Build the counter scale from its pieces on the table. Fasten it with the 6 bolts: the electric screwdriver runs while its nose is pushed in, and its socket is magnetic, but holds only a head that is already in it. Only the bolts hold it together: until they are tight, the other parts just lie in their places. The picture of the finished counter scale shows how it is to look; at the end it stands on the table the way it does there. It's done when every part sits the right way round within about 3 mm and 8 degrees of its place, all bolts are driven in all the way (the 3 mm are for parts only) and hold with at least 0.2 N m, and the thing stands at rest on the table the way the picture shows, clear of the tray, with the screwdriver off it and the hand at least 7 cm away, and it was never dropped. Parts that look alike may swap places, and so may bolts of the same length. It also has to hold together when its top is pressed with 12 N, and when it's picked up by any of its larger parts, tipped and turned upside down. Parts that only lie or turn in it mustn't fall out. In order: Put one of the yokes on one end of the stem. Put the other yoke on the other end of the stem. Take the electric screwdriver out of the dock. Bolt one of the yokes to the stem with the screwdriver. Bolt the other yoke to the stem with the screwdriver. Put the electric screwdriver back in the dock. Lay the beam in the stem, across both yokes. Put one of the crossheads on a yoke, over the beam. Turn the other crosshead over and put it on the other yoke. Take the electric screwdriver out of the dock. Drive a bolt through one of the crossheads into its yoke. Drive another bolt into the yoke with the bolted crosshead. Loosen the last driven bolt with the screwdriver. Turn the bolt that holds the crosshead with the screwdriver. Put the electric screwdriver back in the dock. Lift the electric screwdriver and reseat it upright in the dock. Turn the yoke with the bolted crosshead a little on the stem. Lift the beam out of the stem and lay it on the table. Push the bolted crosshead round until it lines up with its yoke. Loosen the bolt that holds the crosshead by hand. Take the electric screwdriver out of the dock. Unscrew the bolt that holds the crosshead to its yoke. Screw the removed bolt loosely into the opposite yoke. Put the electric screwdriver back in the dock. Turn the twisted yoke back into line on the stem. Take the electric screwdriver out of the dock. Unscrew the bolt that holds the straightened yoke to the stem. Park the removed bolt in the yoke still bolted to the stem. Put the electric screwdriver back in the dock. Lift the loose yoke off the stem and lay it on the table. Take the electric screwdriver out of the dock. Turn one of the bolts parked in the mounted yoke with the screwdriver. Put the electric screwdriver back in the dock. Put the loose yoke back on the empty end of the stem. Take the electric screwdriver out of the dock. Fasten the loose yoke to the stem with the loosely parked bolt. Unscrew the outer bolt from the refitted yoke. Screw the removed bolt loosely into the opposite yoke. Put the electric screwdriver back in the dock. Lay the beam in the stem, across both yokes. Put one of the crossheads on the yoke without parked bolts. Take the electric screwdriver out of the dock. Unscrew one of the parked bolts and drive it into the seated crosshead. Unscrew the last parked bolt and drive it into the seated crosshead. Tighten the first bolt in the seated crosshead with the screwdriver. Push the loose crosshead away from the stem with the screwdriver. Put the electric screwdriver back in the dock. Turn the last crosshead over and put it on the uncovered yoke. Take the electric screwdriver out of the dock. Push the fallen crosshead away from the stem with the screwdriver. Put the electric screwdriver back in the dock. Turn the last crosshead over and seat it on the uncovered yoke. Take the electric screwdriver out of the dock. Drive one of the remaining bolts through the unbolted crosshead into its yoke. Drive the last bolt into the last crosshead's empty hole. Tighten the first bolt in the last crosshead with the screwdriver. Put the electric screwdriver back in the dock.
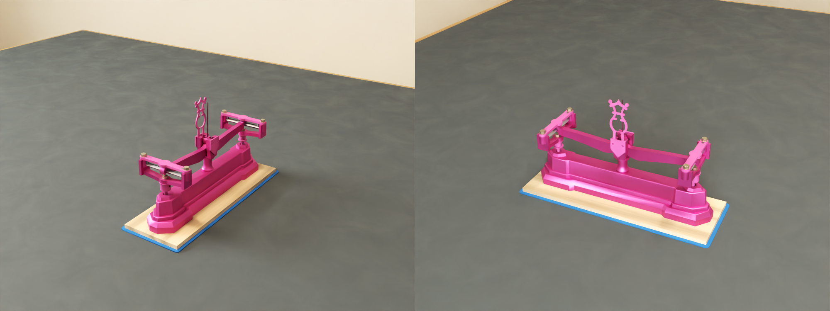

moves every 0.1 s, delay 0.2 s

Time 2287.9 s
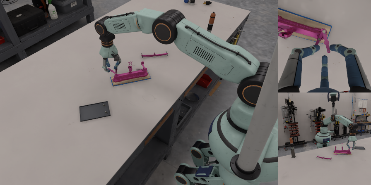C546 R457692476500600500400500493032t500476647i521512647m480512646e526604429

hold
hold
hold
hold
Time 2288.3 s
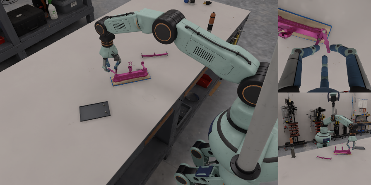C546 R457692476500600500400500493032t500476647i521512646m480512646e526605429

hold
hold
hold
hold
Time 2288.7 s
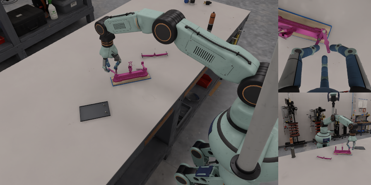C546 R457692476500600500400500493032t500476647i521512646m480512646e526604429

hold
hold
hold
hold
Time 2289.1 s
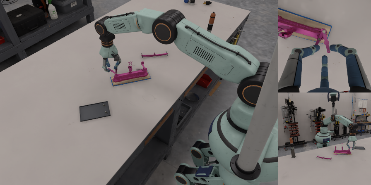C546 R457692476500600500400500493032t500476647i521512646m480512646e526604429

hold
hold
R501500501500500500500
R501500502500501500500
